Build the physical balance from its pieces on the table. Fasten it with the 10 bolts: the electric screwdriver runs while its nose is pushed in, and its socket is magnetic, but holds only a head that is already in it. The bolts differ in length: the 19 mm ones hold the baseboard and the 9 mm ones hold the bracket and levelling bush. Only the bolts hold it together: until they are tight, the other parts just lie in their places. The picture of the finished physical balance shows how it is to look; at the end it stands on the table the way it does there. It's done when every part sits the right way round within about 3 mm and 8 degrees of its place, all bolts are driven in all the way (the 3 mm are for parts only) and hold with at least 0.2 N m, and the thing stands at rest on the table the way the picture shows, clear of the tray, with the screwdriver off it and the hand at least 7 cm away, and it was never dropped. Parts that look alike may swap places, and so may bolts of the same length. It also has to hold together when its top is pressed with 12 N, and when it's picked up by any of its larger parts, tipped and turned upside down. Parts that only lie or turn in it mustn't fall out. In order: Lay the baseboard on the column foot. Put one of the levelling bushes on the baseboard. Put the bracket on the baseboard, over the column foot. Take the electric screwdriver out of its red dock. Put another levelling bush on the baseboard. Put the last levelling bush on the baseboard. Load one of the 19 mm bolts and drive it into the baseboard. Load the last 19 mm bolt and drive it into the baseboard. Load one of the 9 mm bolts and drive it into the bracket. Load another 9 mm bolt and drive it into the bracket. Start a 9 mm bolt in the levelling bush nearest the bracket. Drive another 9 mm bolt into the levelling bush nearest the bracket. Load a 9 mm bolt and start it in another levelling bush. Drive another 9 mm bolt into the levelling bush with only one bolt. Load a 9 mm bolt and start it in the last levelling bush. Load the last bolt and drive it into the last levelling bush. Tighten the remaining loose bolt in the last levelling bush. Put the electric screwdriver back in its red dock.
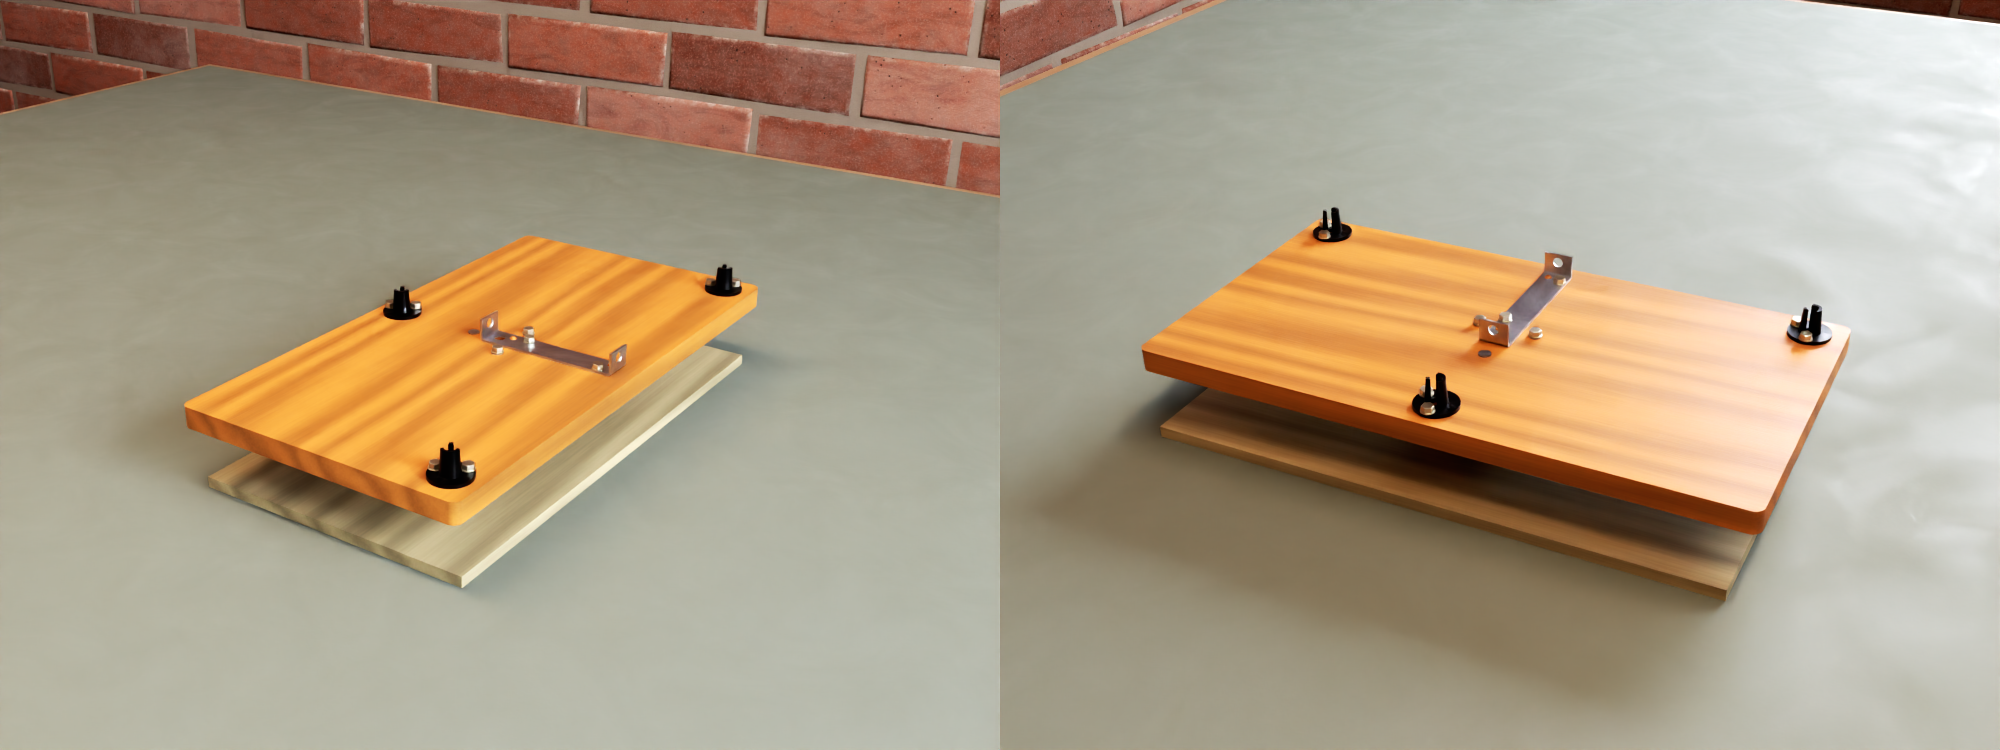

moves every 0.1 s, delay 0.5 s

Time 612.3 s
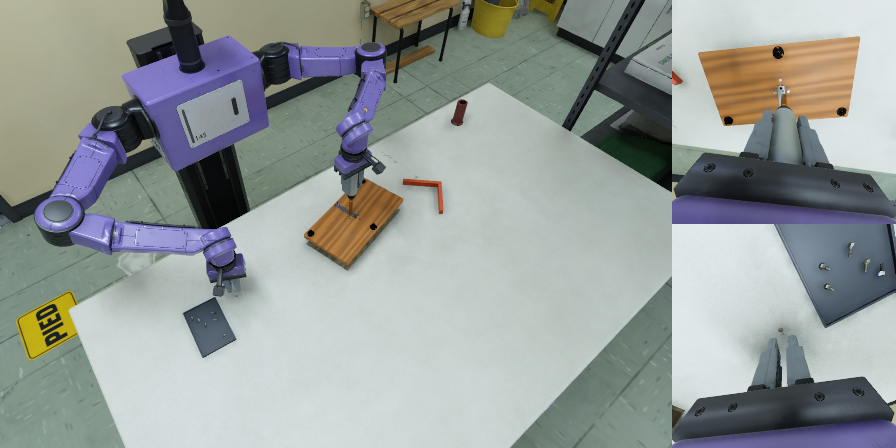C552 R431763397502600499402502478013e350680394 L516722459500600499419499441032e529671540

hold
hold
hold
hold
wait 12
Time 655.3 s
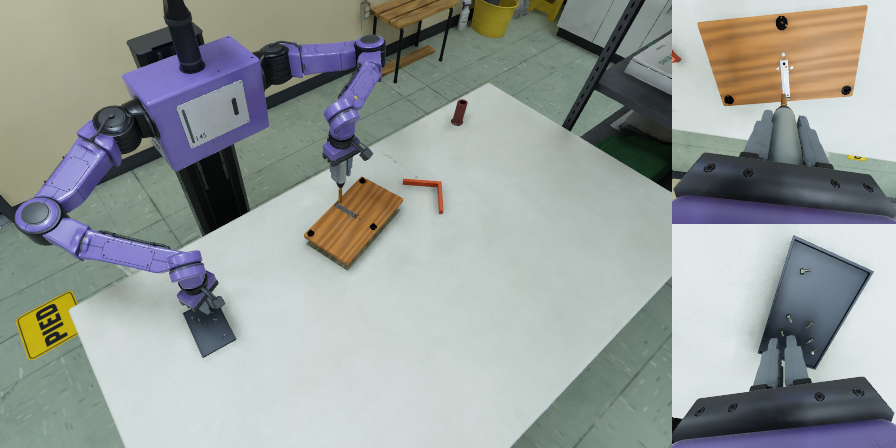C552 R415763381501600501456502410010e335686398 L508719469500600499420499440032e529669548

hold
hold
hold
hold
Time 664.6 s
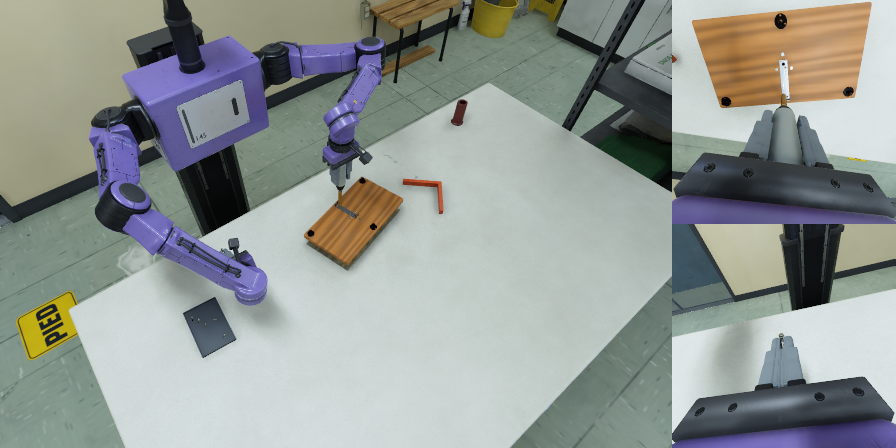C552 R422747418453543577585500553003e386671398 L508722468499600499420499440032e529671547

R523493505514550493500
R519495502511546493500
R514496500508536494500
R510497499505526495500
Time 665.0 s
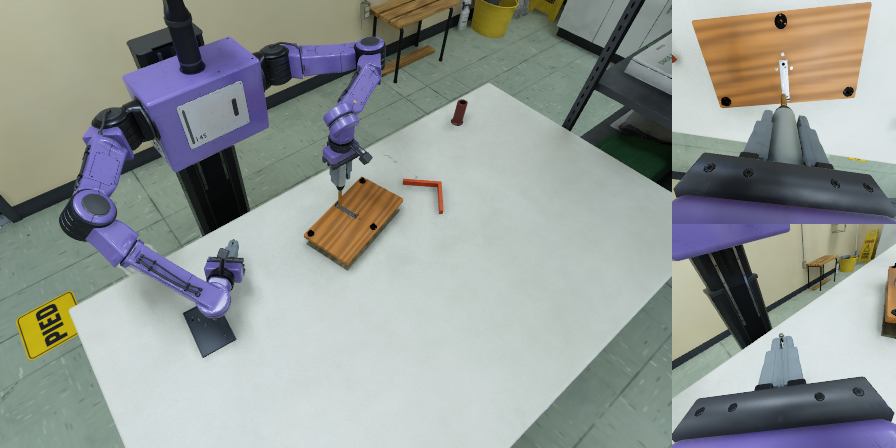C552 R430744425510525596600499490003e368674393 L508722468500600499420499440032e529671547

R506498499502515497500
R502499499501507498500
hold
hold
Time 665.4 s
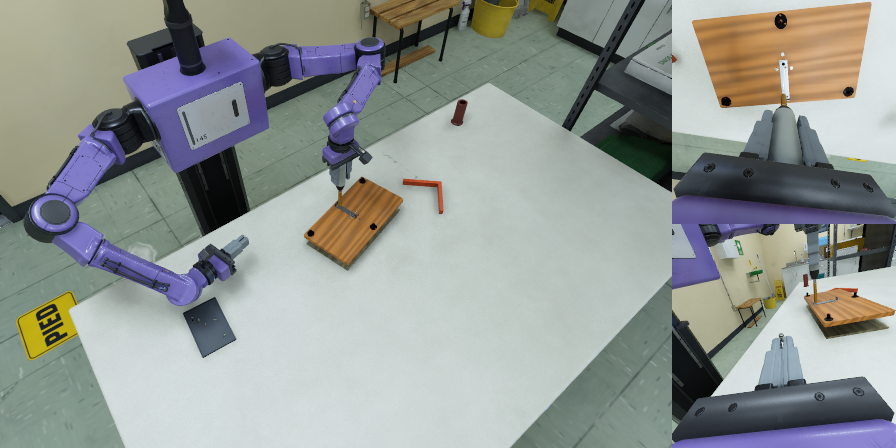C552 R440741428564507576577499436003e345679394 L508722468500600499420499440032e529671547

hold
hold
hold
hold
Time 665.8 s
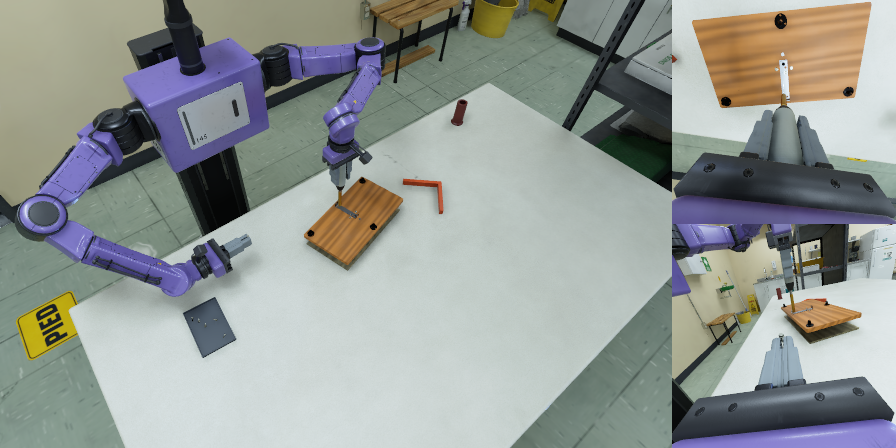C552 R442740427577502564564499423003e336682397 L508722468500600499420499440032e529671547

hold
hold
hold
hold
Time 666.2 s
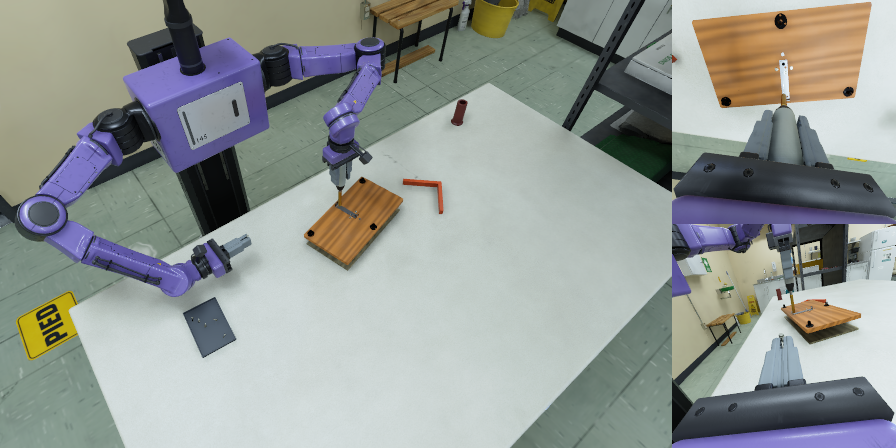C552 R442740427577502564564499423003e336682397 L508722468500600499420499440032e529671547

L500503500
L500505500
hold
L500504500
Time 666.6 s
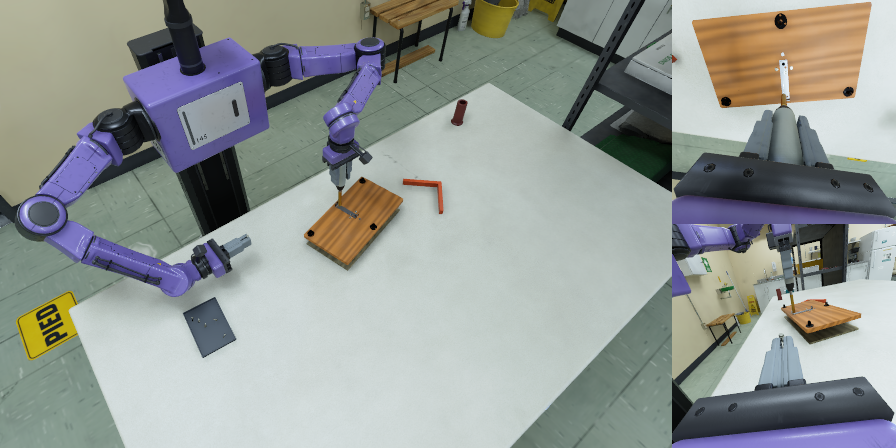C552 R442740427577502564564499423003e336682397 L508722468500600499420499440032e529671547

R501501500
hold
hold
L500503500
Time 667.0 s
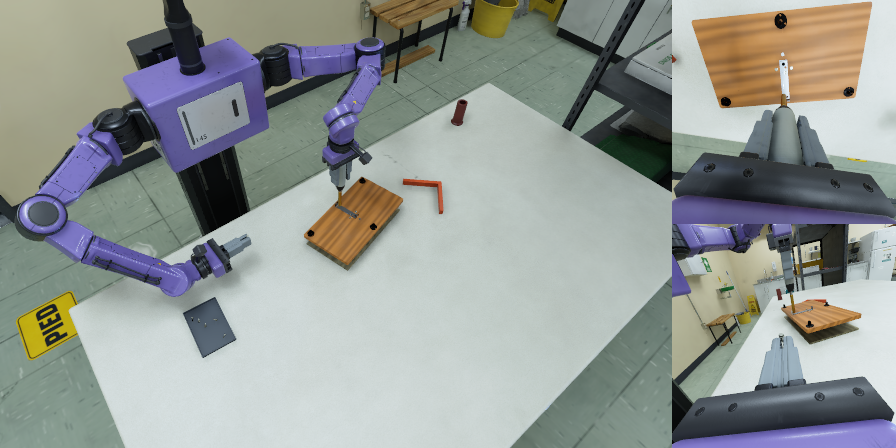C552 R442740427577502564564499423003e336682397 L508723468500600499420499440032e529671547

hold
hold
L500503500
hold
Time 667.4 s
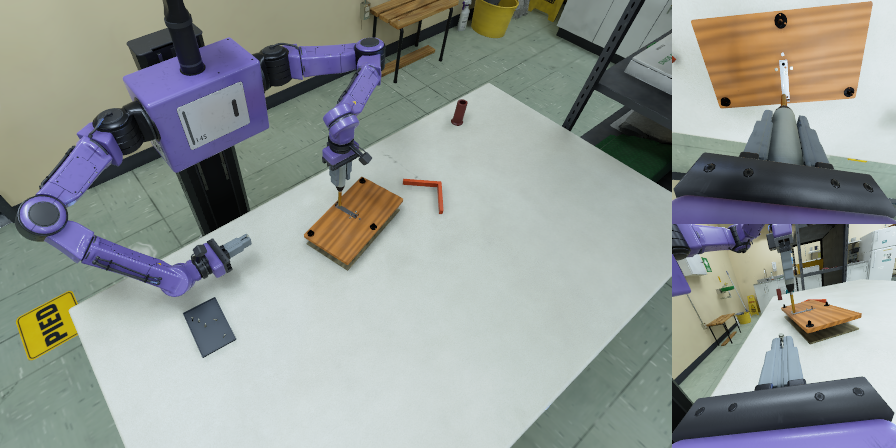C552 R442740427577502564564499423003e336682397 L508723468500600499420499440032e529672547

hold
L500503500
hold
L500504499
